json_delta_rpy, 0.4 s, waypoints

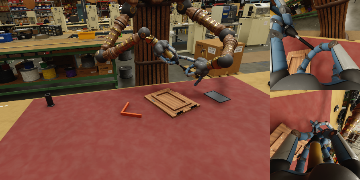R 513 1 243, 21 72 -67, 80 27 54, 24, tips 0 -21 177, 23 0 177, 1 22 177, -21 2 178. L 535 86 158, -76 -48 -44, -63 70 35, 0, tips 0 8 162, 131 0 169, 0 -7 162, -132 0 169. Base. Camera 1595 -454 589, -89 13 -44, 17 98 -5

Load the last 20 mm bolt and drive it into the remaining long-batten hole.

{"right": {"position": {"x": -1.2, "y": 0.8, "z": 1.0}, "rotation": {"roll": -0.1, "pitch": 0.1, "yaw": -0.2}, "grip": 0.05, "thumb": {"thumb_x": -2.0, "thumb_y": 26.0, "thumb_z": -17.0}, "index": {"index_x": -34.8, "index_y": -0.1, "index_z": -23.0}, "middle": {"middle_x": 1.1, "middle_y": -36.0, "middle_z": -24.9}, "ring": {"ring_x": 35.1, "ring_y": 0.8, "ring_z": -24.0}}, "left": {"position": {"x": -1.6, "y": -0.2, "z": 0.6}, "rotation": {"roll": 0.0, "pitch": 0.1, "yaw": -0.3}, "thumb": {"thumb_x": 0.0, "thumb_y": -1.5, "thumb_z": -0.4}, "index": {"index_x": -0.2, "index_y": -0.1, "index_z": 0.2}, "middle": {"middle_x": 0.3, "middle_y": 2.3, "middle_z": -1.9}, "ring": {"ring_x": 0.3, "ring_y": 0.0, "ring_z": -0.3}}, "base": {"forward": -0.1, "left": 0.5, "turn_left": 0.0}}
